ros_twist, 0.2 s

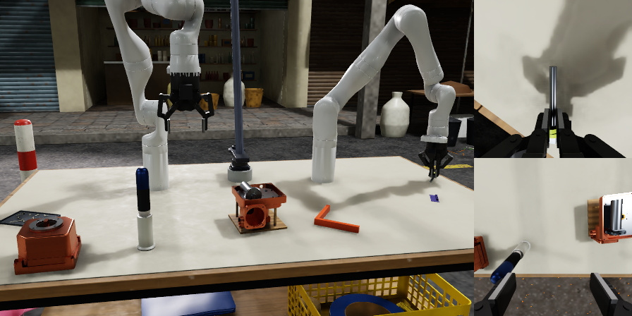R 494 -227 307, 0 0 -100, 0 100 0, 85. L 146 762 43, -4 8 -100, -70 -71 -3, 7. Camera 1592 -265 513, -96 15 -25, 16 99 0

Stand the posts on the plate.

right_twist: {linear: {x: 0.000, y: 0.000, z: 0.000}, angular: {x: 0.00, y: 0.00, z: 0.00}}
right_gripper: {position: 0.085}
left_twist: {linear: {x: 0.054, y: -0.094, z: 0.125}, angular: {x: -0.25, y: 0.08, z: -0.09}}
left_gripper: {position: 0.000}
